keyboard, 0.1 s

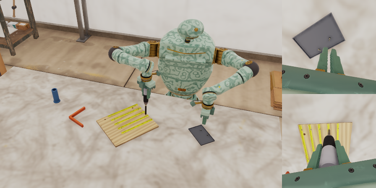R 32 1046 1331, 0 100 0, 69 0 -72, 30. L 382 1156 1214, 1 100 0, 36 0 93, 8. Base. Camera 1240, 0 61 79, 100 0 0

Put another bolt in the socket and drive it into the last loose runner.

R> x10 L> f10
